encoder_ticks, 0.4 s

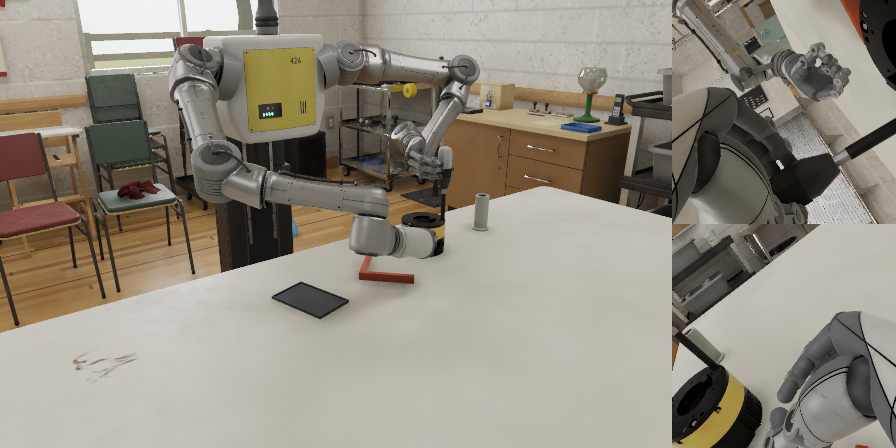R joints 57 26 -64 70 129 -51 -3, 579 88 93, -73 54 -43, 63 77 -10, 0, tips 18 39 122, 19 62 124, 7 47 80, -11 43 72. L joints 38 81 -89 132 -66 -51 42, 507 245 221, 98 18 -12, -17 98 3, 27, tips 15 -27 134, 25 -71 135, 6 -70 135, -11 -70 132. Torso joints 736. Base. Camera 1480 -739 583, -78 52 -35, 56 83 -2
2700,2346,1323,2843,3521,1463,2019,0,18,39,122,19,62,124,7,47,80,-11,43,72,2476,2970,1033,3547,1293,1470,2521,27,15,-27,134,25,-71,135,6,-70,135,-11,-70,132,736,0,0,2048

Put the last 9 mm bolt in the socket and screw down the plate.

2700,2345,1323,2841,3521,1462,2018,0,18,39,122,19,62,124,7,47,80,-11,43,71,2473,2963,1033,3539,1290,1470,2523,12,14,-58,123,23,-56,131,7,-61,132,-10,-65,130,736,0,0,2048
